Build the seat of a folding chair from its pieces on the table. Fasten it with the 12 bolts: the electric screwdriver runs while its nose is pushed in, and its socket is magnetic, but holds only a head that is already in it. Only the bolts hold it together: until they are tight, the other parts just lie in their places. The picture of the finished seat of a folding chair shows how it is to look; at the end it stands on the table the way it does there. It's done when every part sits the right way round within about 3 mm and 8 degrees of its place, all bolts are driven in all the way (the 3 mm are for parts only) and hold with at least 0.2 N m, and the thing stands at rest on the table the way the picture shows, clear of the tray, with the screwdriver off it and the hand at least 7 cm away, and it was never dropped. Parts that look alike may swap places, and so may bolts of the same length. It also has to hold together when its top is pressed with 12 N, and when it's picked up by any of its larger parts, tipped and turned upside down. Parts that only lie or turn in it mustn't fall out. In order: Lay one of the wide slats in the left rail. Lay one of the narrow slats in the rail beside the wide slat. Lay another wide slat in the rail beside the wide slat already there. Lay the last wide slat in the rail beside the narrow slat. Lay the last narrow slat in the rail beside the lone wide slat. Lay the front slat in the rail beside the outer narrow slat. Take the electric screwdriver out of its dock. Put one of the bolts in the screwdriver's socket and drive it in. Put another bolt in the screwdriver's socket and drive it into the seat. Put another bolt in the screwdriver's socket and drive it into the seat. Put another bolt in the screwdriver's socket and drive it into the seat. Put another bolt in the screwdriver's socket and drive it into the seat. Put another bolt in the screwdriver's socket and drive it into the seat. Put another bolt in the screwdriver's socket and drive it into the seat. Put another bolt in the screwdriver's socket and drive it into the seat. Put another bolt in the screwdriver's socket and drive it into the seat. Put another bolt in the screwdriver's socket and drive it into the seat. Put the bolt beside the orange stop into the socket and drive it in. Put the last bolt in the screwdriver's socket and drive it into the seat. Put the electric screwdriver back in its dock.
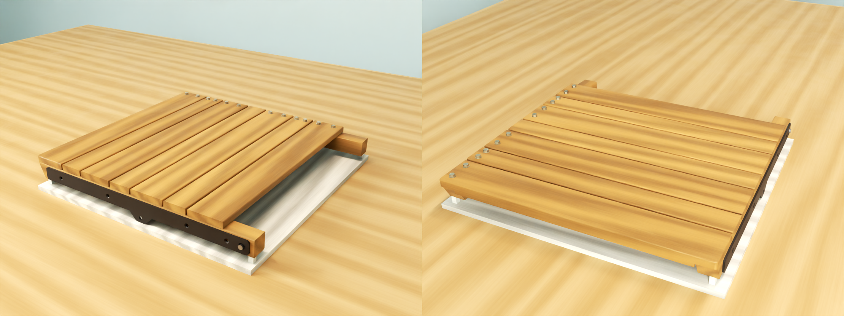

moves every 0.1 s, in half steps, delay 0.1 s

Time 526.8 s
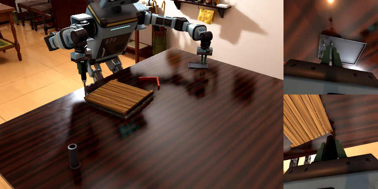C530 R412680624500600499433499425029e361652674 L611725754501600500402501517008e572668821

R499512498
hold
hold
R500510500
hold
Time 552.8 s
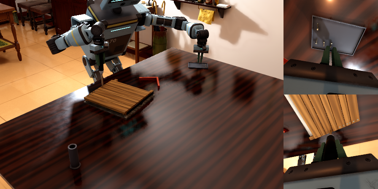C530 R433681656500600499433499425029e365657673 L606726766500600500401500517009e573670835

L502512499500498500500
R500510500 L500510500500498500500
L500508500
L500508500
R500512500 L502506499
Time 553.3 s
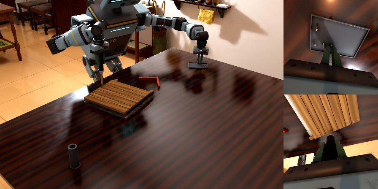C530 R433681656500600499433499425029e364657673 L606729766500600500401500515009e573672834

L502504499
L499504498
L499506498
hold
hold
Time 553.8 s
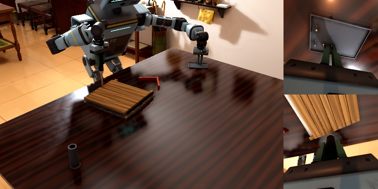C530 R433681656501600498433499425029e364657673 L607730766501600500401501515009e573672834

hold
hold
hold
Le496522498
R502512499 L499506498500500500497
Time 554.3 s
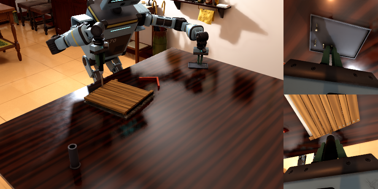C530 R433682656501600498433499425029e364657673 L607730766501600500401501515009e573672834

hold
L500506500500500500497
hold
hold
L500506500502500499504
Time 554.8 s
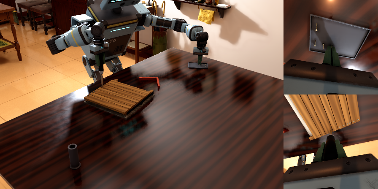C530 R433682656501600498433499425029e364657673 L606730766501600500401501515002e572674834

hold
L500506500501500502500
hold
hold
hold
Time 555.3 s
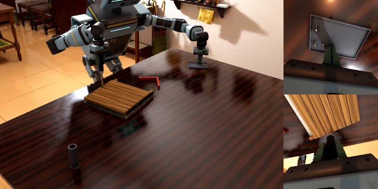C530 R433682656501600498433499425029e364657673 L606730766500600500401501515002e572675834

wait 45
Le502484499
Le504472499
Le504472499
Le504474499
Le503472498
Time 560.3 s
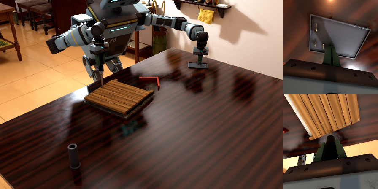C530 R433682656501600498434499425029e364656673 L606730766501600500401501515002e573670834

Le505474497
Le504474495
Le502476496
Le501474494
hold
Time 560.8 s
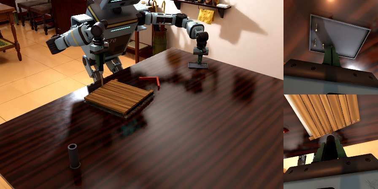C530 R433682656501600498433499425029e364656673 L606730766500600500401500515002e574661834

Le501490494
R500512500
hold
hold
R502512499
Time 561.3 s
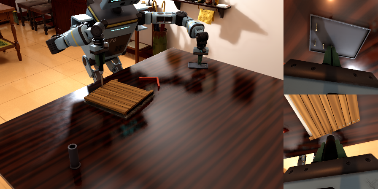C530 R433682656501600498433499425029e364656673 L606730766500600500401500515002e574660833

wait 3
R502510499 L500502500
R502504499 L499496498
R502494499e497486502 L498484497
R501484502e497476502 L493468493498502501500
R508472505e503470501 L480462487492504505500
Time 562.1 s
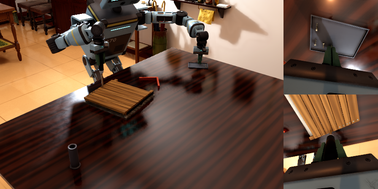C530 R433680656500600499434499425029e364655673 L606727765500600500401500515002e574658833

R517456511e515464497 L464466481486506511500e501500516
R532446520e527454494 L444468465479510519500
R545448528e540450495 L419480457474514522500e500512519
R560448533e545436499 L412476445466516525500
R565458541e550436503 L407486448465518527500
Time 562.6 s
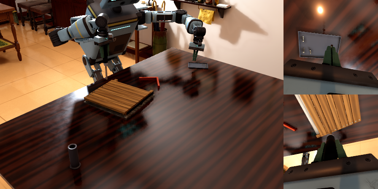C530 R443668662500600499434500425029e372641672 L589719755483596480404489527002e574659838

R574450547e560436504 L409476440461516525500
R577454552 L405484438463516524500
R575464554 L406488440462514522500
R574472555 L409488445464514521500
R573476553e570470512 L410486449461514521500e498522501
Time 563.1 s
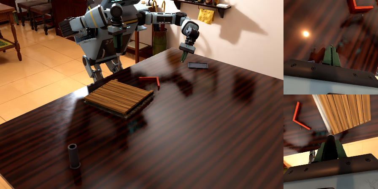C530 R461658674500600499433499425029e387630673 L566715740461581456412482544002e573662840

R573478546 L407484448459512522500
R574486545 L407484446458510520500
R578494547 L408484443457510518500
R578502550 L406488444457510518500
R577506548 L406490447457508518500
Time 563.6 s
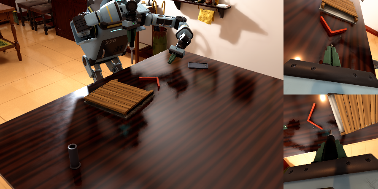C530 R482654688500600499433500425029e407624677 L541710725443552436421487560002e573670838

R574510545 L407490448457506518500e486564468
R577512541 L411490448459504517500
R574514540 L422490450467504512500
R566516543e560496533 L438492457477502508500
R552516536 L453494464484500505500
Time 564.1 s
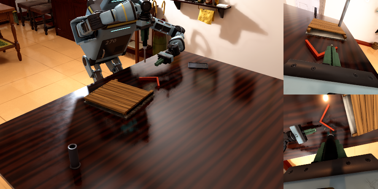C530 R502658700500600499433500425029e428623685 L518707711434519427425499566002e569688828

R537512524 L463498469
R520510513 L478500476498500501500
R509506506 L489500486
R504504502 L494502494
L499500498
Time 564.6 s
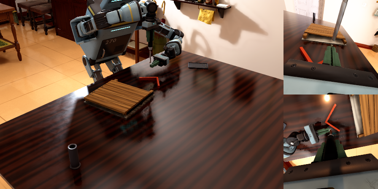C530 R509661704501600499434500425029e436624689 L511707705434513426425501567002e565693820

hold
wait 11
L497500499
L496498498
L495494496
L494492494
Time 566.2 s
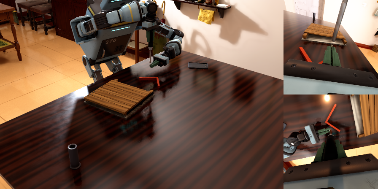C530 R510661705501600499434500425029e436624689 L511707704434514426425500566002e565693820

L494490494
L495488496
L496490498
L497494499
L500496500
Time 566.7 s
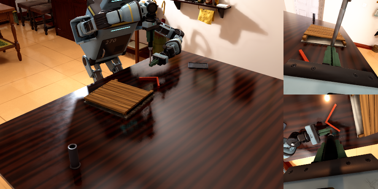C530 R509661705501600499434500425029e436624689 L510704703434514426425500566002e566691818

L501494502
L500492500
L500490500
L500484500
L500480500
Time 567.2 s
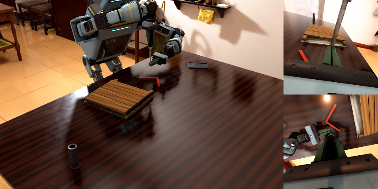C530 R509660705501600499434500425029e436624690 L510703703434514426425500566002e567690818

L501482497
L501486497
L500490500
hold
L498498501
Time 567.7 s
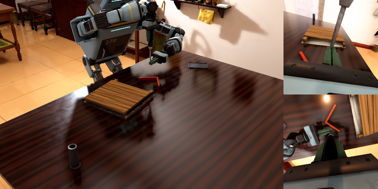C530 R509660704500600498434499425029e436623690 L510701703434515426425501567002e567688818

L497502499
hold
hold
L500498500
hold
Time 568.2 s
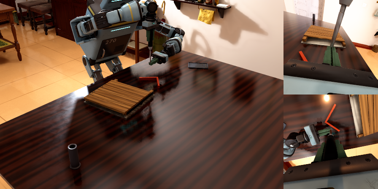C530 R509660704500600499434499425029e436623690 L509702703434514426425501567002e567689818

hold
hold
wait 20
L500498500498500501514
L500498500498500501507
hold
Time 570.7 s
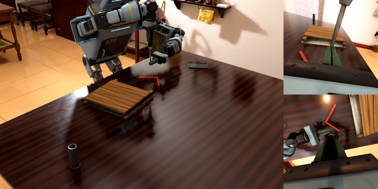C530 R509660704501600498433499425029e436623690 L509702703434514426425501567005e567690818

hold
hold
R498500501 L502500503
L508500509502500499500
R497498499 L522502519504500499500
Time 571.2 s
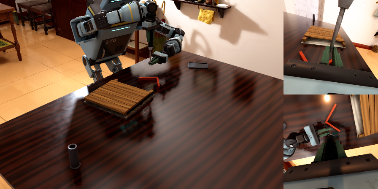C530 R510661705501600499434500425029e436624689 L510701704434514426425501566011e567690818

R492496495 L536504529509498496500
R482494488 L553506537516498495500
R475490488 L562506541523498495500
R460494478 L571510542531496492500
R445500467 L574512545536496489500
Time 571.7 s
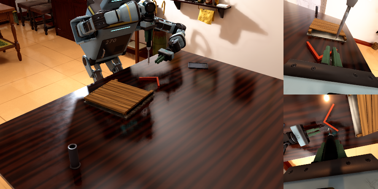C530 R506660703501600499434499425029e433624688 L522703713436527428424494565008e570682827

R433502460 L576512544536494489500e514438529
R428502456 L578512542533494488500
R426502455 L579510544533494488500
R424502456e422506472 L580508546535492487500
R424504456 L577512545535490487500
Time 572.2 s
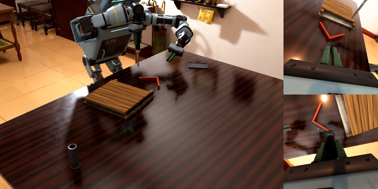C530 R487661691501600499434500425029e416626678 L544706725445555437419483556008e573667835

R424506456 L579512544532490486500
R427508457 L582514545532490486500
R429506458 L583514546533490485500
R426506455 L577516545532488484500e502474499
R420508454e421516496 L572516541531488485500
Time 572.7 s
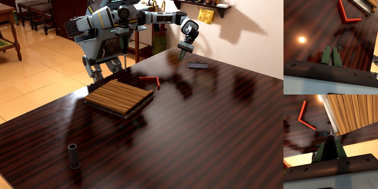C530 R465664678501600499434500425029e391632672 L568710739461580455411478540008e574659838

R421510456 L571514542529488486500
R428510459 L571514542528488484500
R428518456 L575518546530486483500
R429518453 L577514545528486481500
R435522459 L576514544527486480500
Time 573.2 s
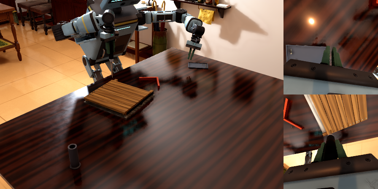C530 R446667667501600499434500425029e375636673 L586713750476593473405482524008e574655837

R446524468 L573514543527486480500
R465522480e465512508 L575516546526484481500
R482520490 L578520547524484482500
R493514497 L566526538521488484500
R498510501 L545532525516492487500
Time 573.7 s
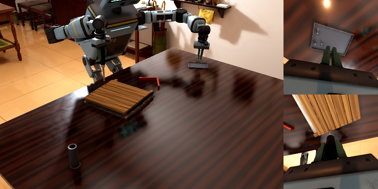C530 R435674661501600499434500425029e364641675 L606718762495600494400495507008e574653834

L526534514509496492500
L514532507504498495500
L507522503
L500512500
L497506499
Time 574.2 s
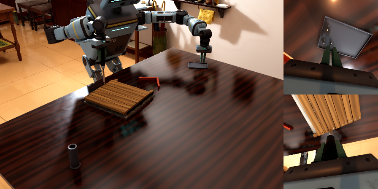C530 R435675661500600499434500425029e363642675 L611725765500600500400500504008e574656831

hold
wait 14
R500502500
R503504501
R503508501
R503512501
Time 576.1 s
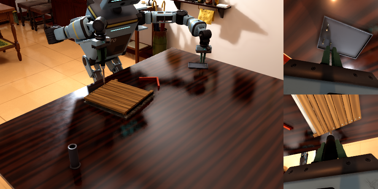C530 R436675661501600499434500425029e363642675 L611725765500600500400500504008e574656831

R500510500
R500506500
hold
R500500500
R500500500
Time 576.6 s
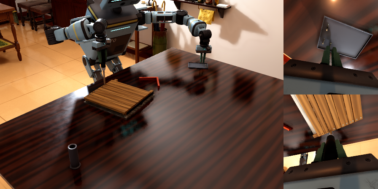C530 R436678661501600499434500425029e363643674 L611725765500600500400500504008e574656831

R500502500
R500502500
hold
R500502500
hold
